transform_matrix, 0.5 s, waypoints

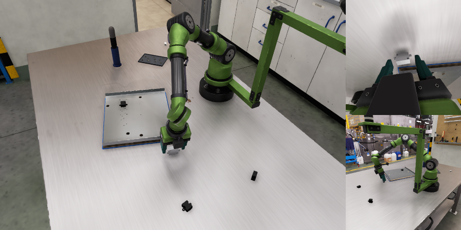R 361 253 37, -4 -25 -97, 98 -18 1, 62. Camera 634 802 752, -33 -66 -67, -90 44 0
matrix: 0.179 0.983 -0.041 0.361 0.950 -0.183 -0.254 0.253 -0.257 0.007 -0.966 0.037; gripper: 0.062

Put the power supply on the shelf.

matrix: 0.176 0.982 0.064 0.359 0.917 -0.187 0.352 0.244 0.357 -0.003 -0.934 0.034; gripper: 0.060
